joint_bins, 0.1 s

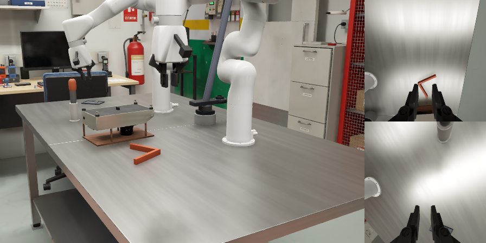R joints 34 -7 -55 125 -5 73 -78, 410 -480 196, -22 10 -97, 83 -50 -24, 21. L joints 5 -15 -23 121 -6 73 -106, 441 481 290, 0 0 -100, 100 0 0, 25. Camera 983 1499 439, -48 -84 -23, -87 50 0

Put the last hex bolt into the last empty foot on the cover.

124 128 122 130 126 123 104 60 128 128 128 128 128 128 128 72
